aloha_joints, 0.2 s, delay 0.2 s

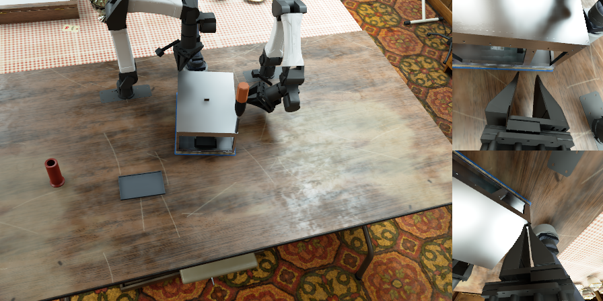R joints 85 -6 106 79 90 -37, 104 -93 897, 0 0 -100, -84 -54 0, 5. L joints 7 7 131 59 45 67, 240 128 833, -28 -68 -68, -92 38 0, 32. Camera 1401 -410 2071, -58 25 -78, 29 95 9
[0.119, 0.123, 2.278, 1.024, 0.782, 1.178, 0.43, 1.484, -0.099, 1.857, 1.386, 1.568, -0.652, 0.06]

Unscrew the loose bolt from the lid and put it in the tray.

[0.119, 0.123, 2.278, 1.024, 0.782, 1.178, 0.43, 1.484, -0.099, 1.856, 1.387, 1.568, -0.652, 0.03]
